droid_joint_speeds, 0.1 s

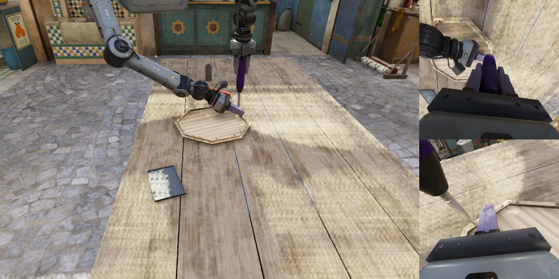R joints 41 0 -105 64 15 -15 -124, 431 247 37, 47 76 -45, 85 -52 0, 0. L joints 105 50 -123 122 -67 -3 144, 392 254 216, 1 0 -100, 25 97 0, 33. Torso joints 485. Base. Camera 1377 -333 595, -77 35 -54, 41 91 1

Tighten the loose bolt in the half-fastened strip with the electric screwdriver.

[0.00, 0.00, 0.00, 0.00, 0.00, 0.00, 0.00, 1.00, 0.00, 0.00, 0.00, 0.00, 0.00, 0.00, 0.00, 0.99, 0.000, 0.000, 0.000, 0.00]
